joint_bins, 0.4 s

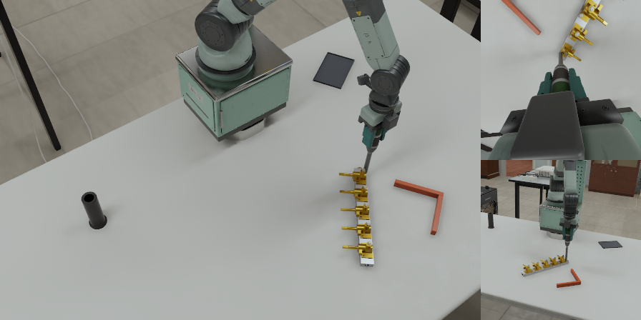R joints -26 35 0 115 0 29 26, 395 163 173, 1 1 -100, 0 -100 -1, 32. Camera 962 -648 1276, -50 35 -79, 57 82 0

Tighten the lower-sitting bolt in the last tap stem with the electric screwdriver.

128 126 128 128 128 130 128 60
